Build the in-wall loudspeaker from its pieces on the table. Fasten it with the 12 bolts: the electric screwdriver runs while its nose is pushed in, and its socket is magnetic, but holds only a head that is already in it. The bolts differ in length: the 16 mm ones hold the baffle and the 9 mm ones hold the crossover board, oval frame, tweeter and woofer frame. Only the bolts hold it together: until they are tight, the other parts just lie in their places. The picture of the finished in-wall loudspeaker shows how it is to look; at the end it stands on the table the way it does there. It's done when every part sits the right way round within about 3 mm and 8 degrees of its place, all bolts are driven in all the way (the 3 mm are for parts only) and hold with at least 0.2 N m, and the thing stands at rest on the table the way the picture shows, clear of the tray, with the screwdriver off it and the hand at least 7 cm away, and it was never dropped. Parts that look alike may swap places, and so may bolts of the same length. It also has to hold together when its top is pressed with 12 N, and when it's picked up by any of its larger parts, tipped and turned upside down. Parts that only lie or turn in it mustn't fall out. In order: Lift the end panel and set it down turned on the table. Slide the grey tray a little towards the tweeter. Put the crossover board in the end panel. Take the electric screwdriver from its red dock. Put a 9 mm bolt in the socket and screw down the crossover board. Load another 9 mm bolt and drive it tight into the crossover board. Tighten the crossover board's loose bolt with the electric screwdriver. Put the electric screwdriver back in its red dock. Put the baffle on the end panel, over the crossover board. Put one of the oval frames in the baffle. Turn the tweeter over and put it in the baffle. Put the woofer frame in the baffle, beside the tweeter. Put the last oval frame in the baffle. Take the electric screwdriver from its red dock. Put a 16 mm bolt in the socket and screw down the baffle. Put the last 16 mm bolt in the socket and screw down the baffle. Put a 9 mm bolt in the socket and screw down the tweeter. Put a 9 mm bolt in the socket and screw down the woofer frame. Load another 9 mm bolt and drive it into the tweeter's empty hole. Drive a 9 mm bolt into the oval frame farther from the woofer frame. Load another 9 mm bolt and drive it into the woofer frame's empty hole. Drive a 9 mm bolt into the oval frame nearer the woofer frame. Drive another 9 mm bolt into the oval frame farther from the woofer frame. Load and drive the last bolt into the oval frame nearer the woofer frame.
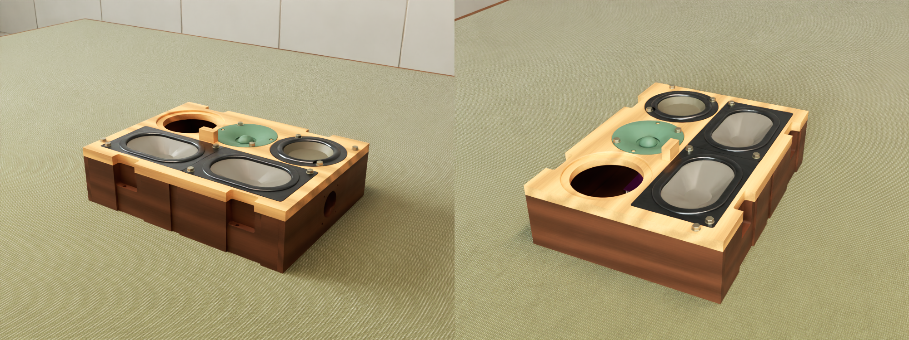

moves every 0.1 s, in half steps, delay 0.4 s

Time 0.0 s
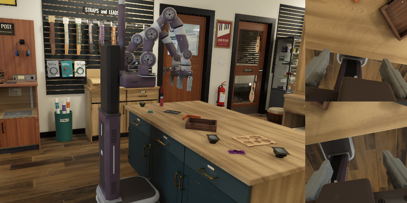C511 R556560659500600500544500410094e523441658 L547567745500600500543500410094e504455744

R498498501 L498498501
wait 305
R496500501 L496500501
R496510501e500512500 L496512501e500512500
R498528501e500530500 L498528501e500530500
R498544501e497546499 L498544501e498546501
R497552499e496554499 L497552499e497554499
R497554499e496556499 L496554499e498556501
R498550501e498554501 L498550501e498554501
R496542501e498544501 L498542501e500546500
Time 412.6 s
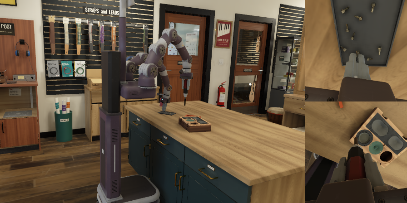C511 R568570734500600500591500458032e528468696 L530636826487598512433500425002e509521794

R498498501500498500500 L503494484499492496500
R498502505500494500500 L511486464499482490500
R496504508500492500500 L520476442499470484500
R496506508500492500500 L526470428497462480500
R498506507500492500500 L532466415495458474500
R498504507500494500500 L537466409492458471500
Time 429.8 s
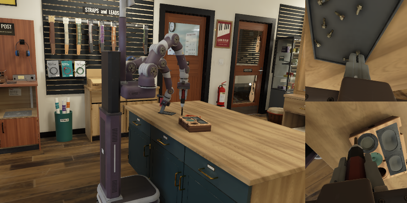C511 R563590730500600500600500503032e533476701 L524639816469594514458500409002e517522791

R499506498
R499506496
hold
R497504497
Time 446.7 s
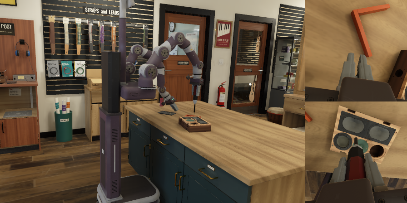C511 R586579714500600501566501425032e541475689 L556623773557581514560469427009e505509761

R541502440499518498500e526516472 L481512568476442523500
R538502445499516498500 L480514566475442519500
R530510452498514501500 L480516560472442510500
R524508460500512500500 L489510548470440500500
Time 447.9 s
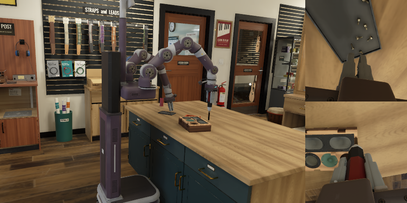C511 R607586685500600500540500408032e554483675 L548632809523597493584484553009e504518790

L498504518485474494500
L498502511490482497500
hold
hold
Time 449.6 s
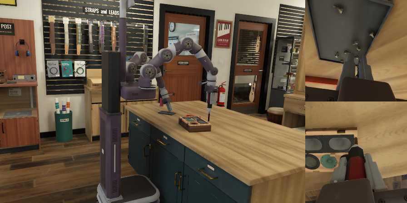C511 R607588685500600500540500408032e555484675 L547636819537591481546500589009e498527800

hold
R496496499 L497502499
R495498498 L499506498
L499508498
R497498499 L499508498
R497500499 L497508499
R497500499 L497506499
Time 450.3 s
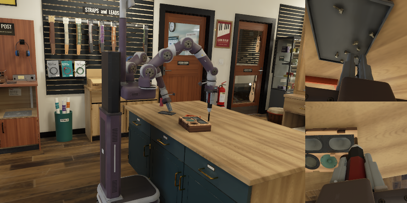C511 R607588685500600500540500408032e555484675 L547636819537591481546500589009e498527800

R497500499
R498500501 L498500501
hold
hold
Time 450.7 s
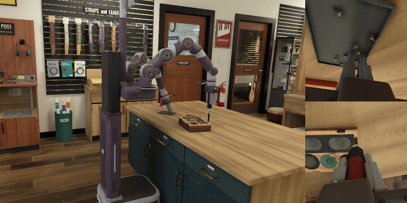C511 R606588685500600500540500408032e555484675 L547638819537591481546500589009e498529800

hold
hold
hold
R497496499 L497500499499500498497
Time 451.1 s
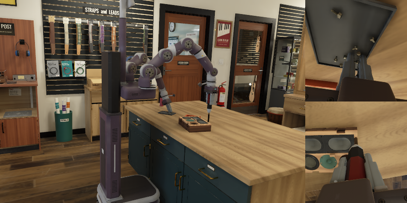C511 R606589685500600500540500408032e555485675 L547639819537591481546500589009e498530800

R497500499
R497504499 L500500500500500500497
R498504501
R498504501
R498504501 L497500499
R497504499 L497500499500500500508
R497504499
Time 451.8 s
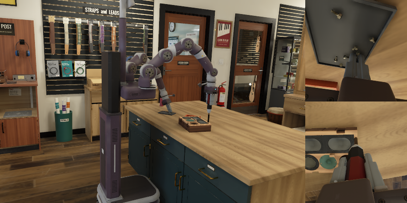C511 R606590685500600500540500408032e556485675 L547639819538591481546500589002e498530800

R497506499
R498506501
hold
R497504499
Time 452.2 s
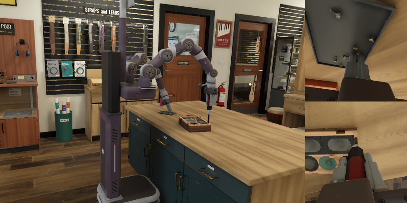C511 R606591685500600500540500408032e556486675 L547639819538591481546500589002e498530800

hold
R497504499
hold
L497496499
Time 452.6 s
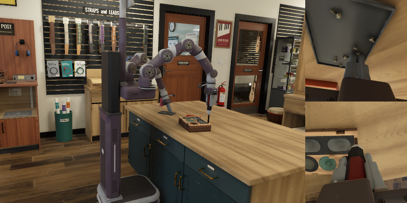C511 R606592685500600500540500408032e557486675 L547639819538591481546500589002e498530800

R497504499 L497494499
L499488498
R497504499 L499484498
L499484498
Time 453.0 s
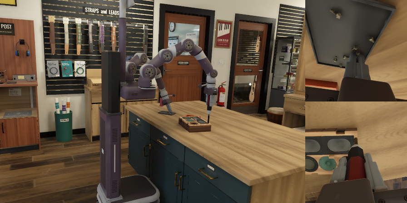C511 R606592685500600500540500408032e557486675 L547639819538591481546500589002e498530800

L499486498
R497504499
hold
hold
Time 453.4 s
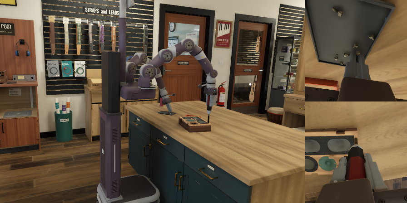C511 R606592685500600500540500408032e557486675 L547637819537591481546500589002e498528800

R497504499
hold
R497504499
hold
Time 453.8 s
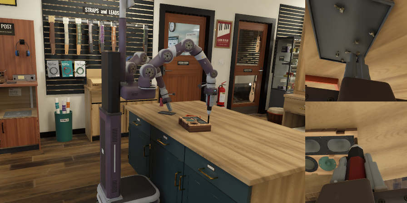C511 R606592685500600500540500408032e557487675 L547635819537591481546500589002e498527800

R497504499
hold
R497504499
hold
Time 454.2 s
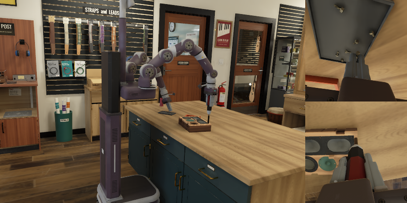C511 R606592685500600500540500408032e557487675 L547635819537591481546500589002e498527800

R497504499
hold
R497504499
hold
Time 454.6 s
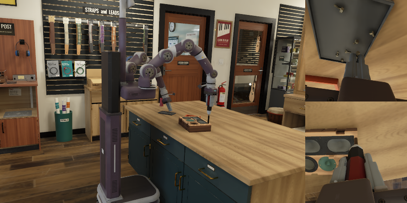C511 R606592685500600500540500408032e557487675 L547635819537591481546500589002e498527800

R497504499
hold
R497504499
hold
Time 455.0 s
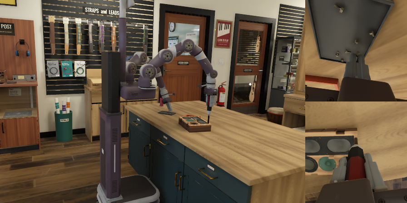C511 R606592685500600500540500408032e557487675 L547635819537591481546500589002e498527800

R497504499
hold
R497504499
R497506499
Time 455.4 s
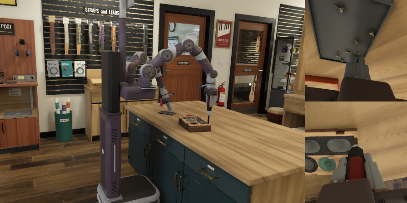C511 R606593685500600500540500408032e557487675 L547635819537591481546500589002e498527800

hold
hold
hold
hold
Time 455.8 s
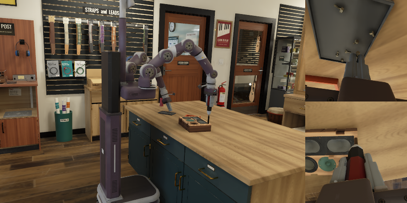C511 R606593685500600500540500408032e557487675 L547635819537591481546500589002e498527800

hold
R497504499
hold
hold
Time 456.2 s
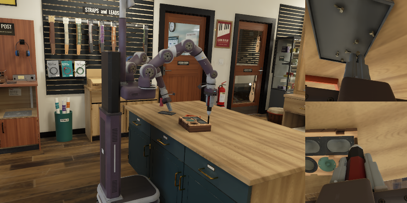C511 R606593685500600500540500408032e557487675 L547635819537591481546500589002e498527800

R497506499
hold
hold
hold
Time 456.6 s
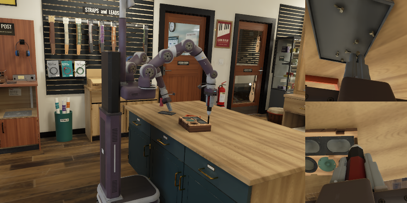C511 R606593685500600500540500408032e557487675 L547635819537591481546500589002e498527800

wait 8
R497498499 L498496494504504501490
R497482499 L500492487511516502500
R496466499 L501488478518530504500
R494450502500498500500 L500486468523542507500
R487446511500494500500 L501484466528548507500
R477450525500488500500 L500484464530552507500
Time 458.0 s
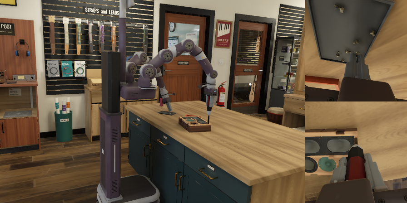C511 R606593685500600500540500408032e557487675 L547635819537591482548499588002e498526800

R469460540501484502500 L502482463530554507500
R462474549501480502500 L502482463529556509500
R459482554503476501500 L502484463529556509500
R457482555503476501500 L502484463529556509500
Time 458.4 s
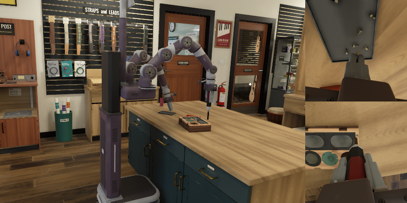C511 R605584687500600500543500410032e553482675 L547633813528595489572487568002e501521794

R457482553501476502500 L503484461528556507500
R457482553501474502500 L508482455528558503500
R457482553503474501500 L512482447526558495500
R457482555503474501500 L515484438523558488500
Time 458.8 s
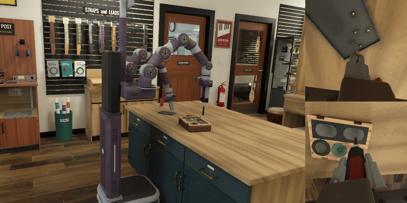C511 R597579697499600501556501417032e547477680 L548629805520598500593481530002e506514786

R457484555501474502500 L517486433521558482500e507484458
R456484555501474502500e481494525 L518486428523558480500
R455484553501474502500 L519484426523556480500e505492454
R456486551501474504500e475502521 L515486425525556481500
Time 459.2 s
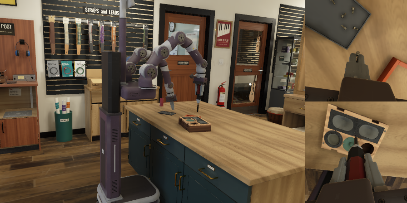C511 R589576708498600501570502429032e542474685 L550626795523597511597479485002e510508777

R459482552503474501500 L517482427525556481500
R459486548501476502500 L517486427526554478500
R464482544501478502500 L520480428526554478500
R467488539501482502500 L518484428528554478500
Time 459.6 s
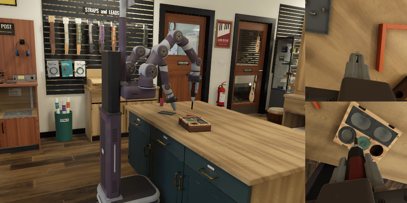C511 R581574719497600500581503441032e537471690 L554624782539591513581473449002e510505767

R472488535503484501500 L517484427528552478500
R476490529503486501500 L515484427528550476500
R481496519501490502500 L513484432526546476500
R489506510500494500500 L512488443523538480500
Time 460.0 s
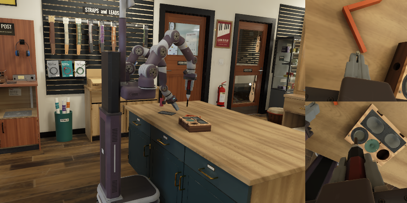C511 R572571730495600500591504458032e532471694 L558620765559580510546477414002e509505758

R497508503 L510490456519528483500
L508492468514520487500
L503494478510512492500
L501496489503506497500
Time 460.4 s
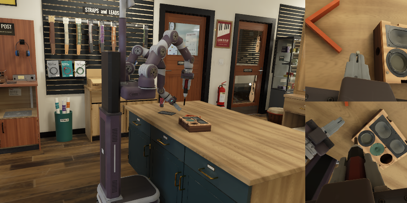C511 R568570735494600500594505466032e530471697 L561617750573568502511491401002e509508750

hold
L498498501
hold
hold
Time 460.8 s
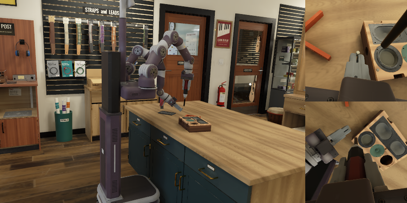C511 R568571736495600500594505467032e531472698 L563616744578562498498500400002e509511746

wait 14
R496496501500498500500
R494496508500492500500
R493498517500484500500
R491504524499478498500
R491508529499476498500
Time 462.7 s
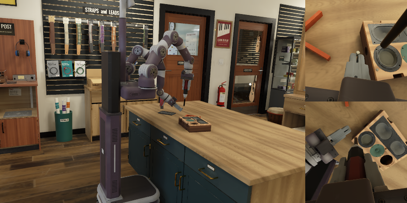C511 R568571736495600500594505467032e531472698 L563616744578562498497500400002e509511746

R491512529501476497500
R492512526501478497500
R493510517499484498500
R495506510500488500500
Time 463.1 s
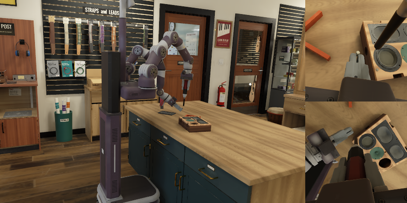C511 R568572738495600500597505474032e530473700 L563616744578562498497500400002e509511746

R497504503 L497496499
R497502499
hold
hold
